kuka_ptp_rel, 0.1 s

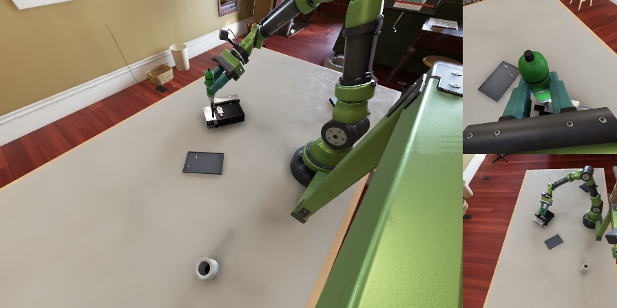R joints 12 19 -3 110 44 77 31, 438 74 206, 30 77 -56, 95 -30 9, 31. Camera 28 444 537, 38 -45 -81, -76 -65 0

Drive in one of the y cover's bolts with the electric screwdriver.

PTP_REL {A1 0.28, A2 0.88, A3 -0.02, A4 -1.16, A5 -0.64, A6 1.17, A7 0.33}
GRIP(0.0)
